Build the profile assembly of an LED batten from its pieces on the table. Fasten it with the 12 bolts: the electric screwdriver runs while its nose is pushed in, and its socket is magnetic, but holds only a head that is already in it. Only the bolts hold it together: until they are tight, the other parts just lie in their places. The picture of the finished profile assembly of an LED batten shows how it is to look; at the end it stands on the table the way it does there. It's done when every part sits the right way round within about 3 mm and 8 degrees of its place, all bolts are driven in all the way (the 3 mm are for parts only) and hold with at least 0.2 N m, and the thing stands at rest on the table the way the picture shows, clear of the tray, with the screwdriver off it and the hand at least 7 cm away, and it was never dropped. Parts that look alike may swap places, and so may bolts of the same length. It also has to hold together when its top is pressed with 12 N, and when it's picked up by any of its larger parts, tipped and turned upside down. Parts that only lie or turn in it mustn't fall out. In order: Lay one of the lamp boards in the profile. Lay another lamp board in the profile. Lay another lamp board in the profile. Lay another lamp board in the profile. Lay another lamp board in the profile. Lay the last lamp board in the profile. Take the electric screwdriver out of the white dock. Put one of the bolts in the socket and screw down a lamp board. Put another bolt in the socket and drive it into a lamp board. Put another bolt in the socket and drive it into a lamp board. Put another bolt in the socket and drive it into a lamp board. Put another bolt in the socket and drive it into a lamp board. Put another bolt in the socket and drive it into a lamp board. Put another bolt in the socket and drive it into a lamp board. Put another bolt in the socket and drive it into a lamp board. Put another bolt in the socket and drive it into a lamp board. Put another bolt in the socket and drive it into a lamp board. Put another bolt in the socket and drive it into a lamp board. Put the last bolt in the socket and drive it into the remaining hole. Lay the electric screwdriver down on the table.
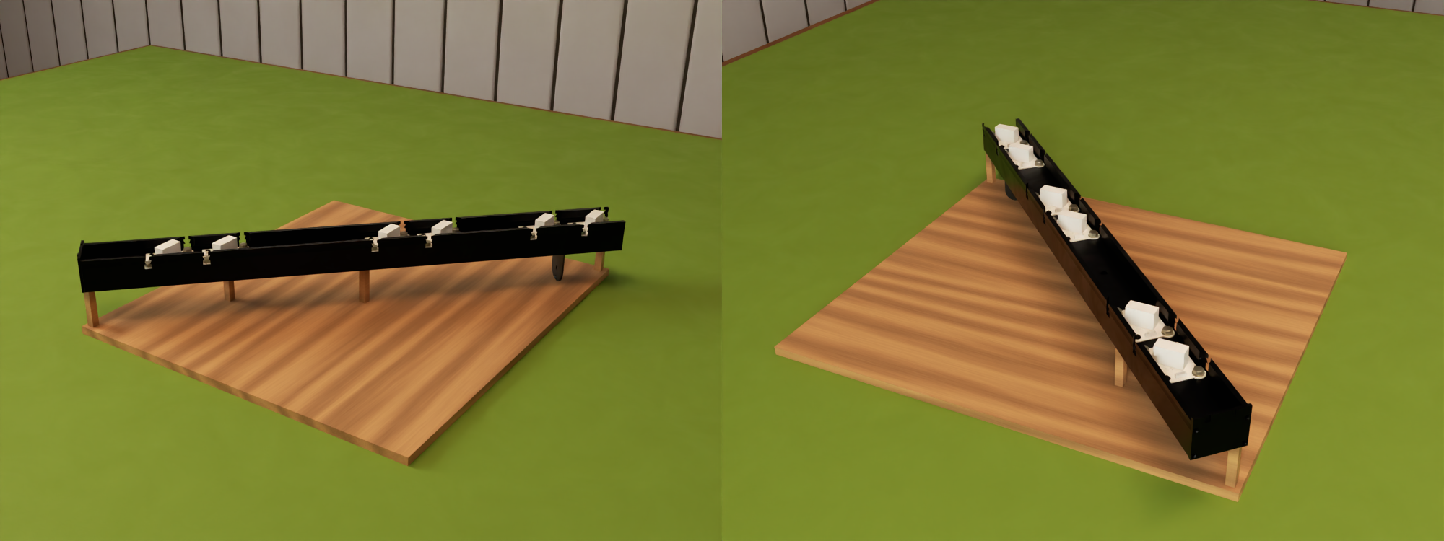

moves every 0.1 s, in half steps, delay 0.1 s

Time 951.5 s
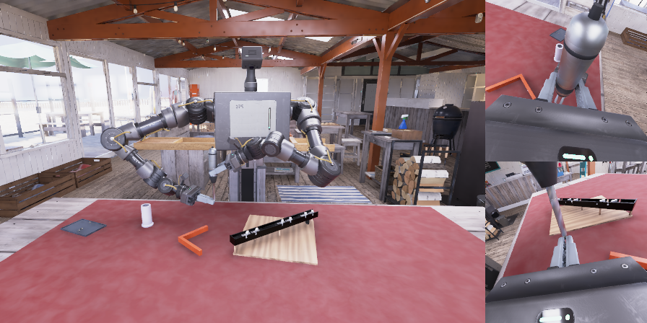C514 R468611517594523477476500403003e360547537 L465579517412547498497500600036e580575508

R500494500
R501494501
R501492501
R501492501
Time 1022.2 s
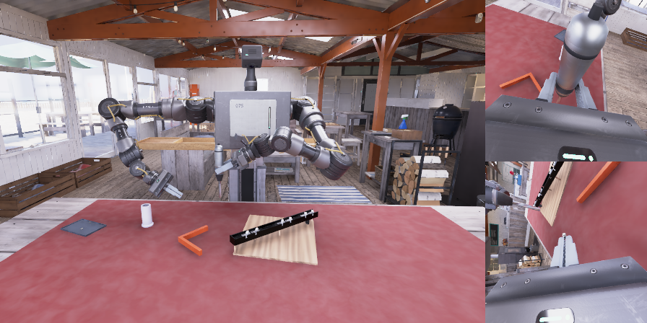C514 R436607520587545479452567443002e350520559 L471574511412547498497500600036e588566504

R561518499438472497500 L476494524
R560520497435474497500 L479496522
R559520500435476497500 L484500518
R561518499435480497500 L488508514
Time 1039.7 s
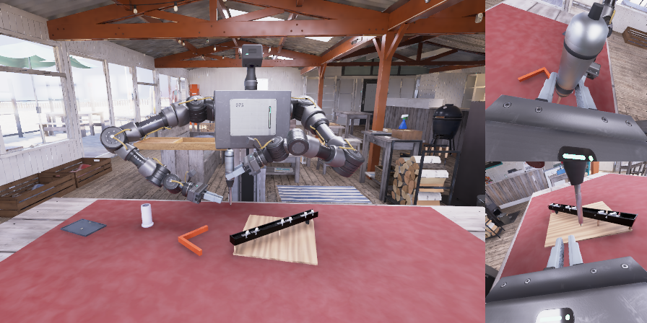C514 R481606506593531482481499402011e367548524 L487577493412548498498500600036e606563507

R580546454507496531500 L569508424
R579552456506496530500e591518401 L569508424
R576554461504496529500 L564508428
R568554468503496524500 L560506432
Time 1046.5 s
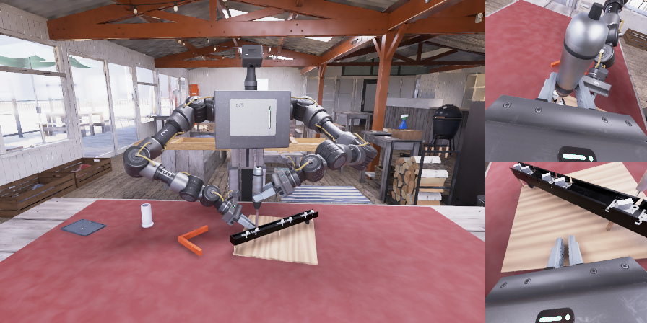C514 R510629492581558488485500401011e396563502 L508586464411545500498496600036e614559509

L502512487508500506500
L503510494506500503500
L503504497
hold
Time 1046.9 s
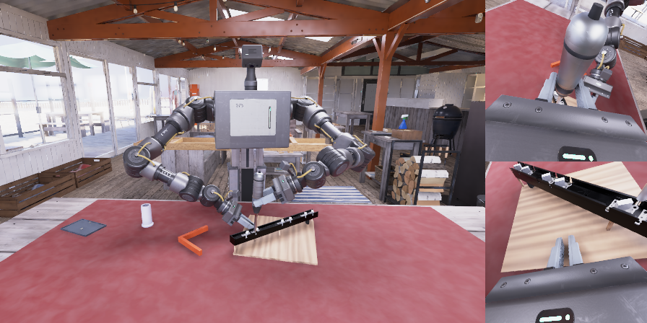C514 R510629492581558488485500401011e396563502 L508588462409542502498492600036e612559508

hold
hold
hold
L500498500501500501500
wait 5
L501500499
L501504499
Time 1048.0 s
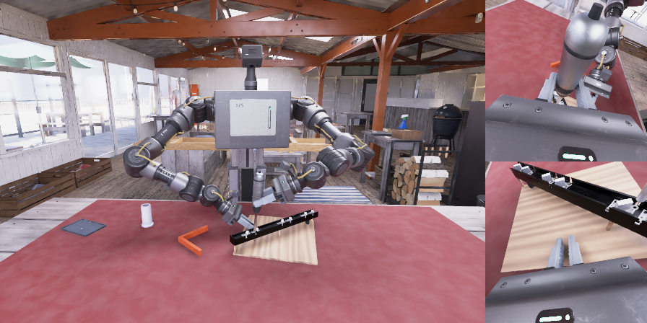C514 R510629492581558488485500401011e396563502 L508588462409542502498491600036e612559508

L501504499
L500502497
L503500494
L503500494
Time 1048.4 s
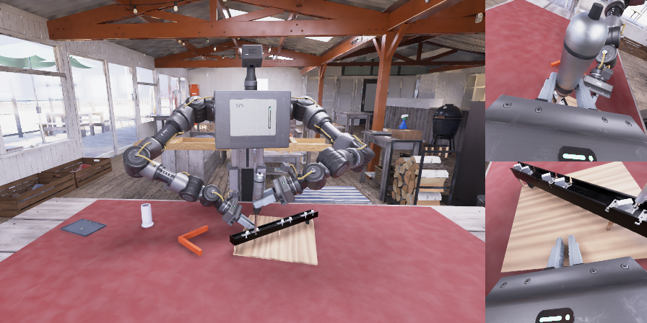C514 R510629492581558488485500401011e396563502 L508589462409542502498491600036e612559508

L504500496
hold
L503500497
L503502497
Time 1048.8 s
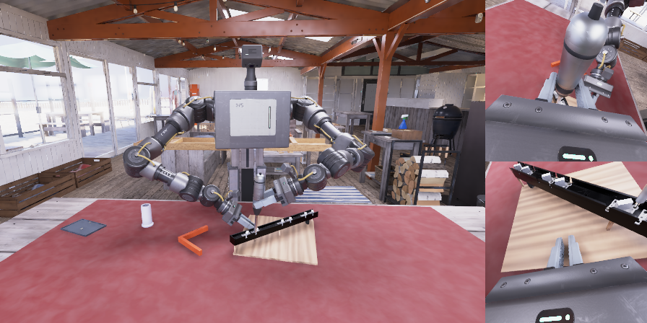C514 R510629492581558488485500401011e396563502 L508589461409541502498490600036e612559508

hold
L500502500
L497500506494498497500
L494500511492500494500
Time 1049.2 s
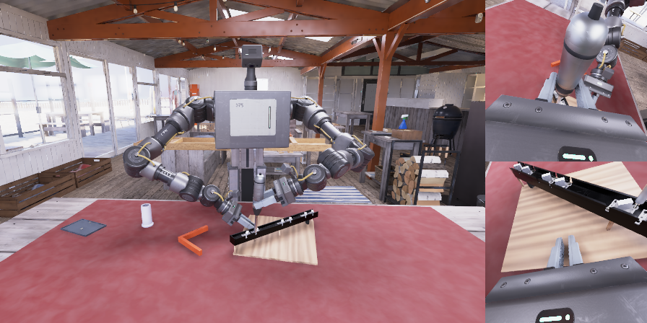C514 R510629492581558488485500401011e396563502 L508590462409542501498491600036e612560508

L494500511493500495500
L495500507
L499500501
L501498499
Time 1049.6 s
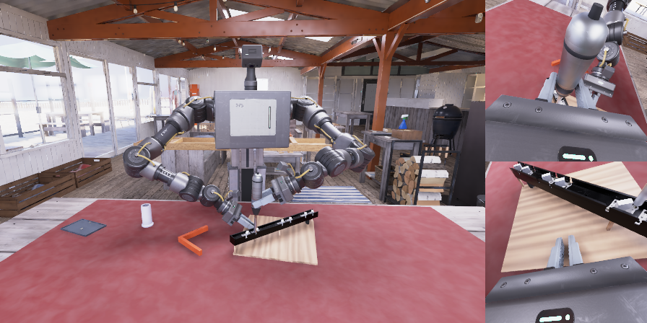C514 R510629492581558488485500401011e396563502 L507590463410544500497495600036e613560509

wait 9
L501498499
hold
L500498497
L500498497499500499500
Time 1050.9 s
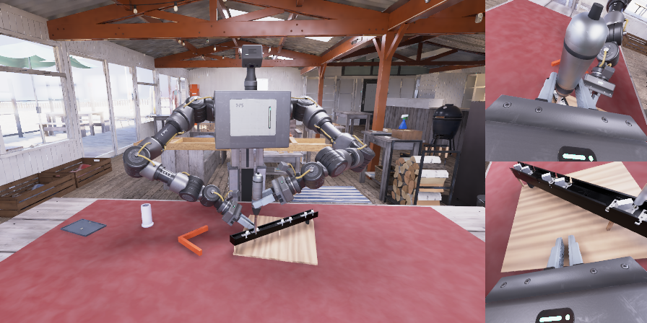C514 R510629492581558488485500401011e396563502 L508590463410544500497494600036e613560509

L502498496
hold
L500500500
hold
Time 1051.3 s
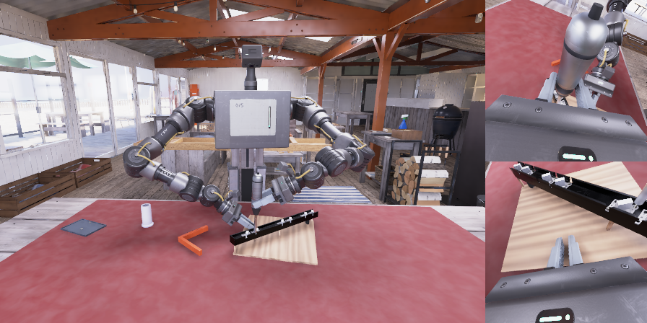C514 R510629492581558488485500401011e396563502 L507590463410545500498494600036e612559508

hold
L501498499
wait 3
L503500497
hold
L503502497
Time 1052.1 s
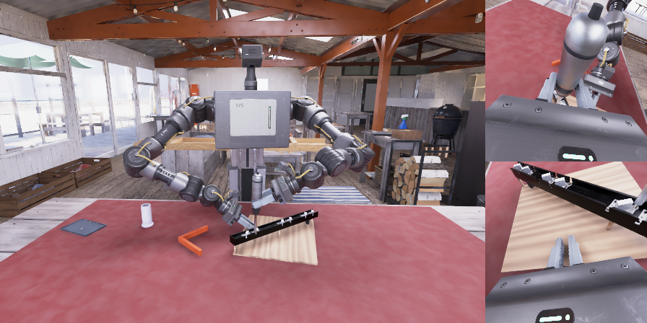C514 R510629492581558488485500401011e396563502 L508590463410544500498494600036e612560508

L503502497
L503504497
L501502499496500498500
L498502504493500495500
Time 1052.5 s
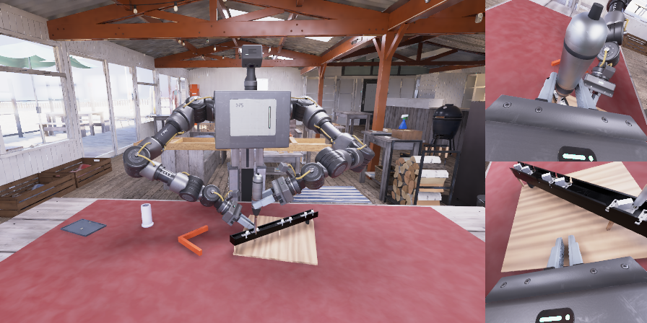C514 R510629492581558488485500401011e396563502 L508591463410544501498494600036e612560508

L495500507490500495500
L494500508490500495500
L495500507493500495500
hold
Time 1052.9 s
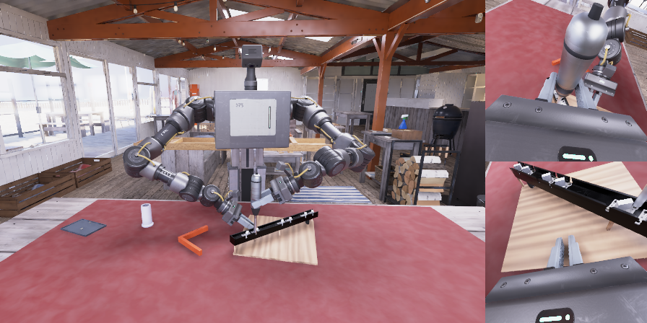C514 R510629492581558488485500401011e396563502 L507591464412547498498499600036e613560509

hold
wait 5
L500502500
L501504499
L501506499
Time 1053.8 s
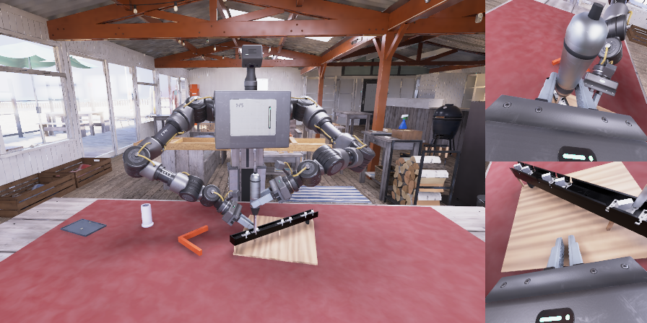C514 R510629492581558488485500401011e396563502 L506591464412547498498500600036e613560509

L501508499
hold
hold
L500506500
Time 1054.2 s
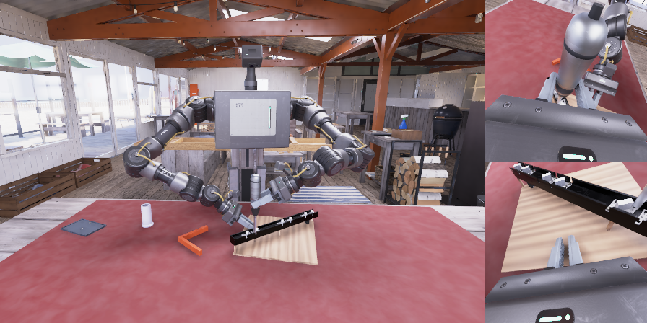C514 R510629492581558488485500401011e396563502 L507591464412547498498500600036e613560509

hold
L500508500
hold
L501506499
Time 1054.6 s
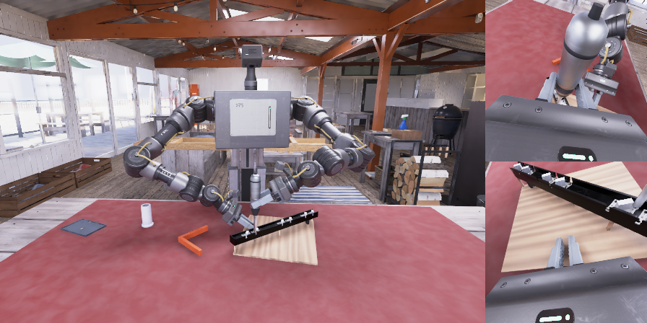C514 R510629492581558488485500401011e396563502 L507591465412547498498500600036e613560509

hold
L501508499
hold
L500506500
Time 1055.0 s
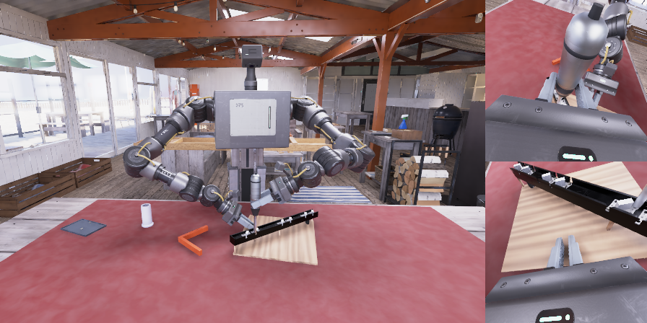C514 R510629492581558488485500401011e396563502 L507592464412547498498500600036e613560509

L500506500
hold
L501508499
hold
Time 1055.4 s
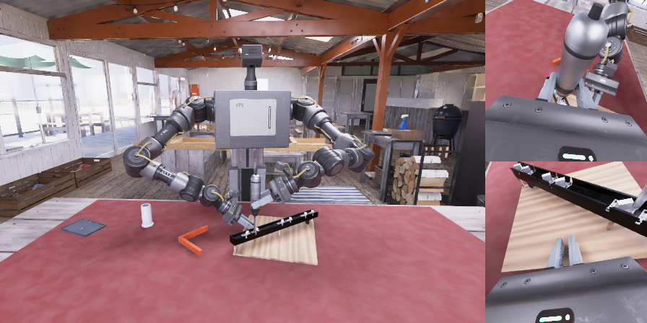C514 R510629492581558488485500401011e396563502 L507592465412547498498500600036e613560509

L500508500
hold
hold
hold
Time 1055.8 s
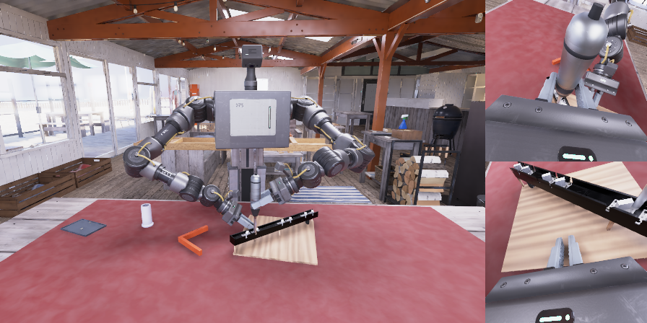C514 R510629492581558488485500401011e396563502 L507592465412547498497500600036e613561509

L501508499
hold
hold
hold
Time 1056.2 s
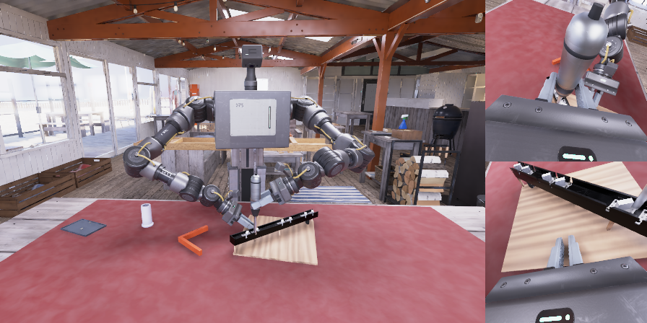C514 R510629492581558488485500401011e396563502 L507592464412547498498500600036e613561509

hold
hold
hold
L500506500
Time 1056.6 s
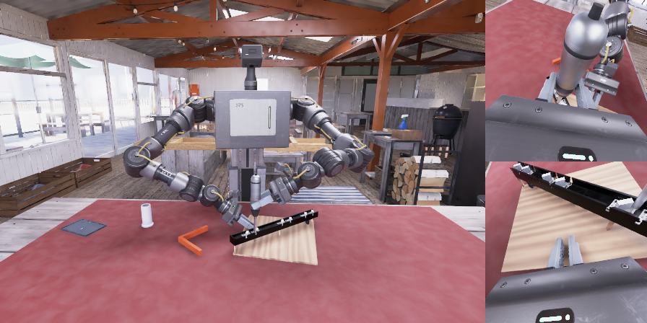C514 R510629492581558488485500401011e396563502 L507592464412547498498500600036e613561509

Le510480493
hold
L500508500
hold
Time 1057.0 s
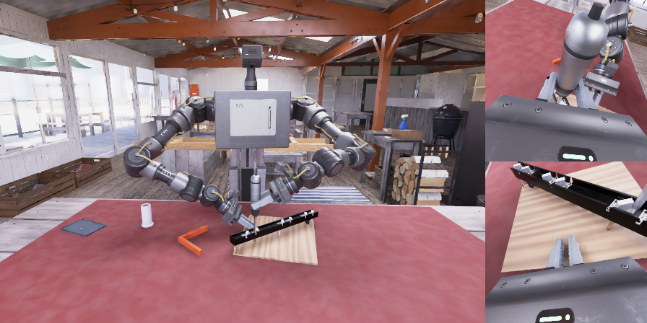C514 R510629492581558488485500401011e396563502 L507592465412547498497500600036e614558508

hold
hold
hold
hold
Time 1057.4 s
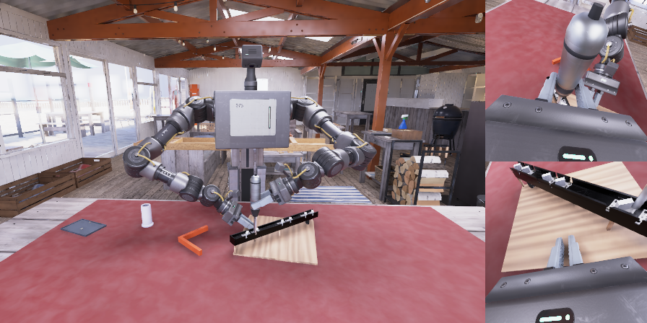C514 R510629492581558488485500401011e396563502 L507592464412547498497500600036e614558508

hold
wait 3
L501502499
L501498499
L501496499
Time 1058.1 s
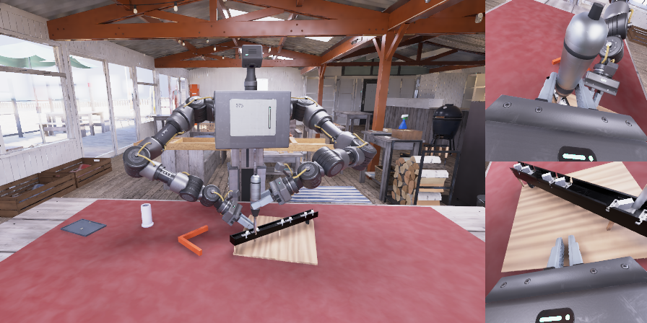C514 R510629492581558488485500401011e396563502 L507592464412547498498500600036e614558508

L500498500
L501502499
L501506499
L501510499
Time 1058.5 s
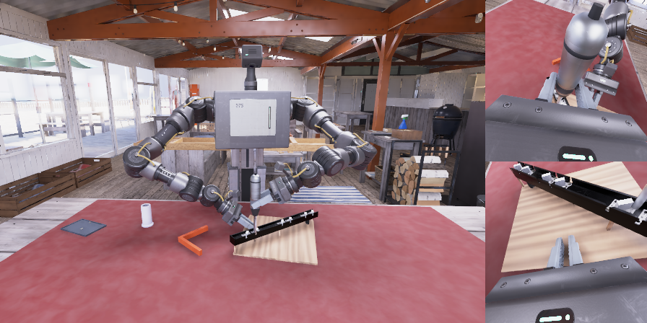C514 R510629492581558488485500401011e396563502 L507592464412547498498500600036e614558508

L500512500
hold
hold
hold
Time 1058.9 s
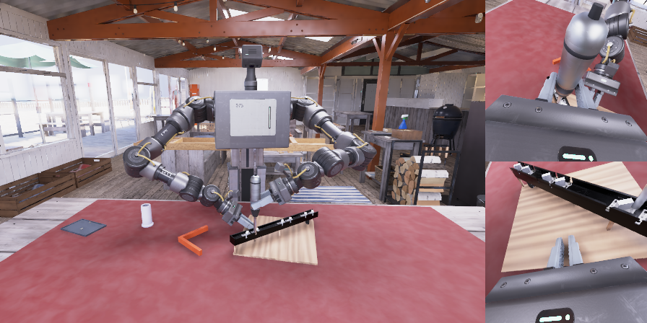C514 R510629492581558488485500401011e396563502 L507592464412547497497500600036e614558508

hold
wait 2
L501500499
L500492500
L500486500
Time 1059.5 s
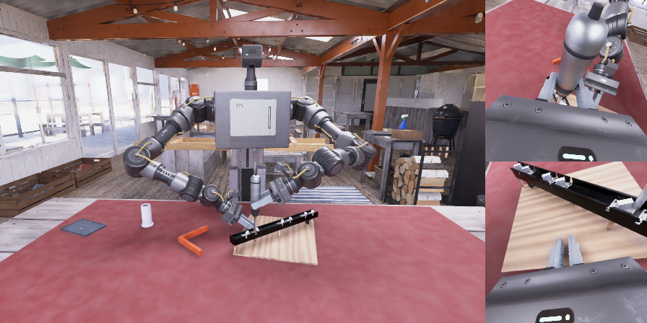C514 R510629492581558488485500401011e396563502 L507592464412547498497500600036e614558508

L500480500
L501478499
R499506501
L501496501
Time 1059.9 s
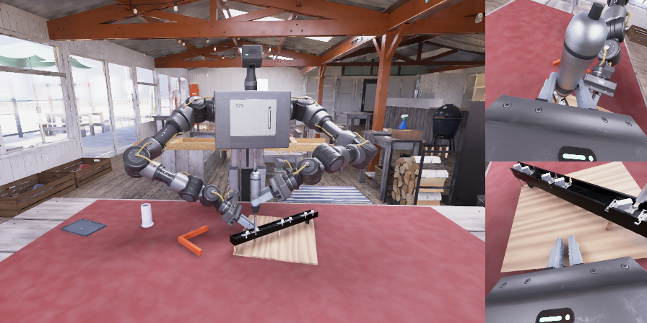C514 R510629492581558488485500401011e396563502 L507589464412548498497500600036e614556507

hold
R499508501 L500498500
R499508501
hold
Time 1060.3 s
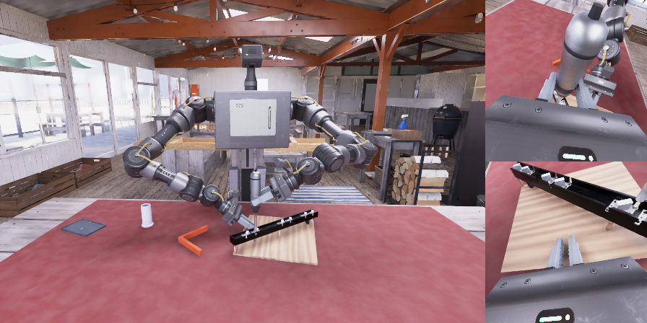C514 R510629492581558488485500401011e396563502 L507589464412548498497500600036e615556507

hold
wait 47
R493498501
R484480503
R472460501504504502500
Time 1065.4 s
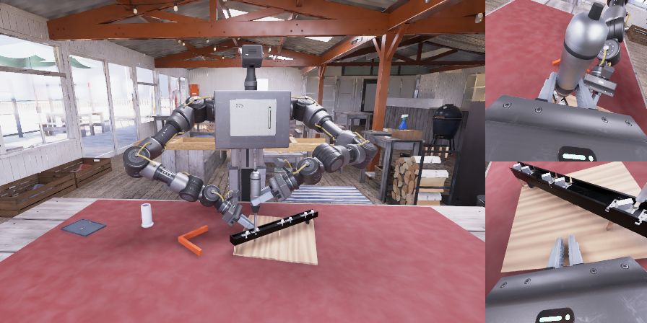C514 R509629492580559488485500401011e395562502 L507589464412548498498500600036e615556508

R455448501514510501500
R442456496525520501500
R438474494541530503500
R437490490551538503500
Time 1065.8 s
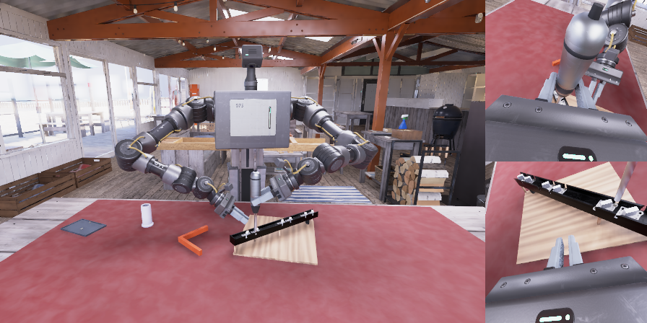C514 R500620492578561488476511404011e386554504 L507589464412548498498500600036e615556508

R433498485554542503500
R431504487552542504500e462464518
R428504487552544504500
R430502488551546505500
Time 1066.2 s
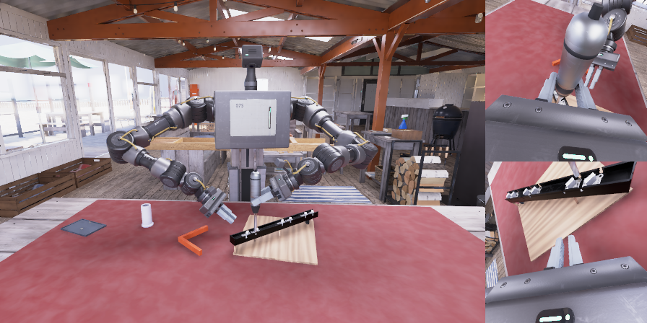C514 R486620489574567489450543425011e378547508 L507589464412548498498500600036e615556508

R428502487549548504500
R430500488549548504500
R430502485548548505500
R429502484548548505500
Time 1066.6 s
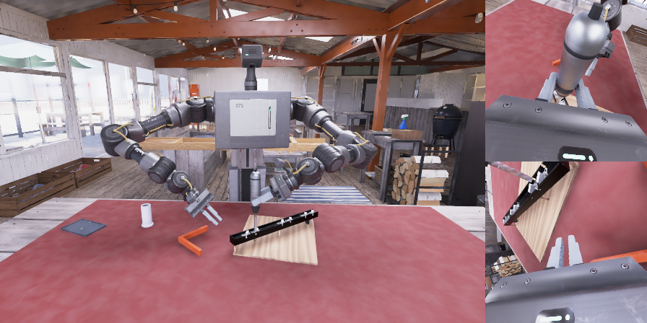C514 R472620487568572490430561464011e371541514 L507589464412548498498500600036e615556508

R430502485545550505500
R431502487545550505500e478472520
R431500487544552506500
R428500487542552505500
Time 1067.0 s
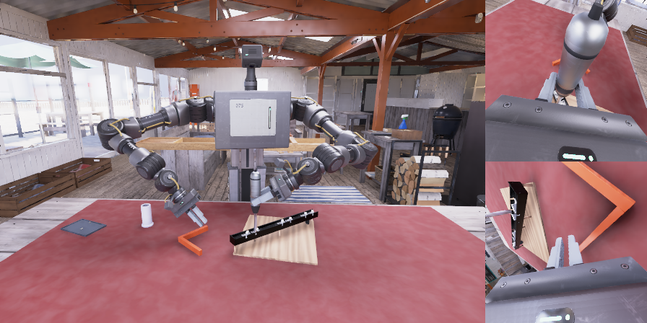C514 R458621483563577491423563510011e367536518 L507589464412548498498500600036e615556508

R427500485542554505500
R427502485542554505500
R430502485541556506500
R430502485538556506497
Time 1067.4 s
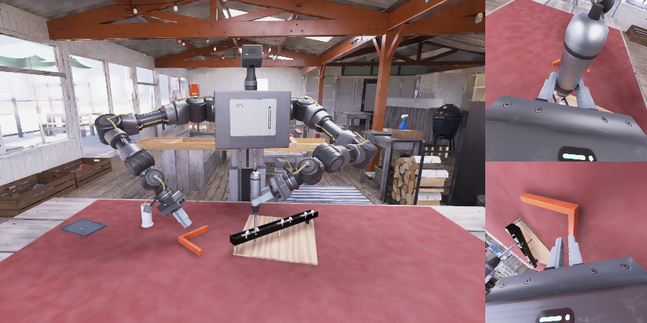C514 R443621481557582492434551555011e363533523 L507589464412548498498500600036e615556508

R430500488536556507509
R428500489538558506500
R428500492535558506500
R429500497535558506500
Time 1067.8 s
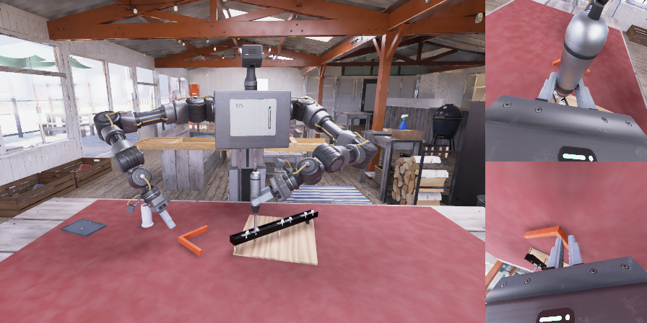C514 R429621478550586493461530587011e360530527 L507589464412548498498500600036e615556508

R429500499534558507500
R431500501531558507497e491484514
R430502504531560507500
R430500506531562507500
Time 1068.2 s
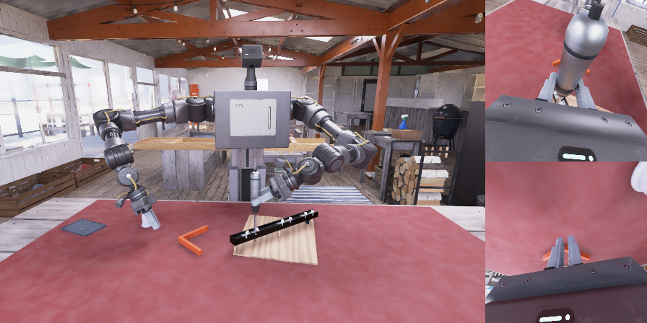C514 R415621478543590494499508600008e358527530 L507589464412548498498500600036e615556508

R429500511529562509506
R427500512526562508500
R429500513526562508500
R430500515525564507500
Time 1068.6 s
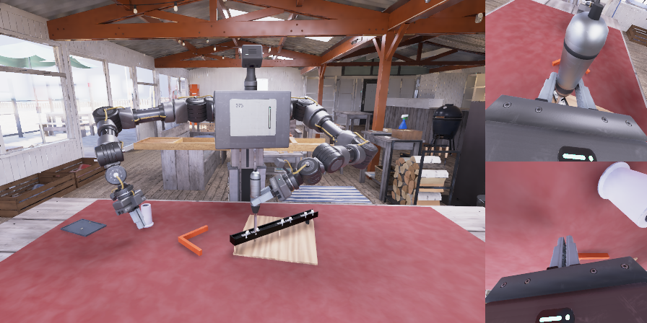C514 R401621480536593495541489591008e356526535 L507589464412548498498500600036e615556508

R430500515524564508500
R430500515522562510500
R430500515521562508500
R430500515521564508500
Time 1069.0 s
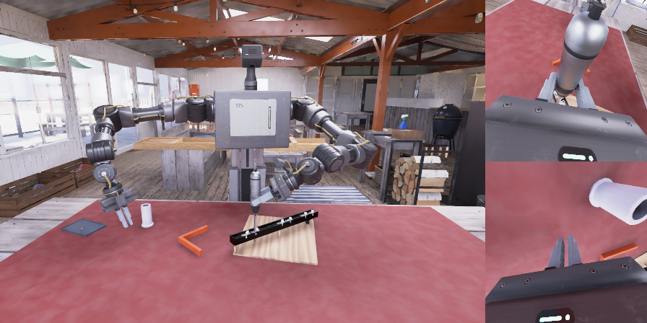C514 R387621483529596496576480561008e355524539 L507589464412548498498500600036e615556508

R428500516519566509500
R428498516517566509500
R428498516515566511500
R428500516514564509497
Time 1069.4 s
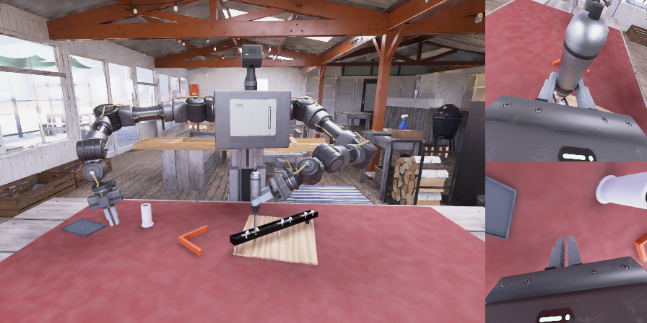C514 R372621486522598497596479518008e354523542 L507589464412548498498500600036e615556508

R429500513514566509500
R429500513514566509505
R430500515512566511500
R428500516509566510500
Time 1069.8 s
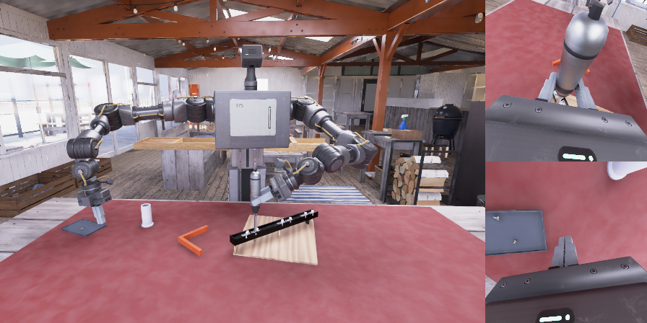C514 R356621489513599499593487467004e353523544 L507589464412548498497500600036e615556508

R427500518508568512500
R428500516507566510497
R428500516505568512500
R434502514505564512504
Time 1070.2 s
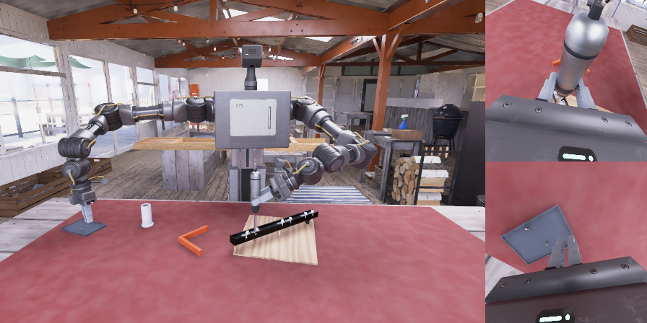C514 R342621492506600499568496427000e353523545 L507589464412548498497500600036e615556508

R444504513504556510500
R461514508501540507500
R478526506
R491528502
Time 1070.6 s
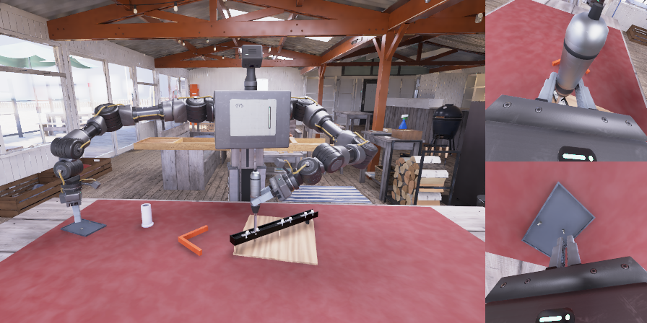C514 R333623494501600500545500411006e353524544 L507589464412548498497500600036e615556508

R497516500500500500500
R500504500
hold
hold
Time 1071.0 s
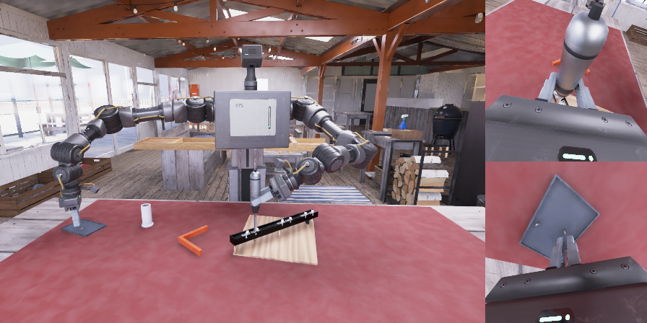C514 R333626494501600500544500410006e354525543 L507589464412548498498500600036e615556508

hold
hold
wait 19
R500502500
R499504501500504500500
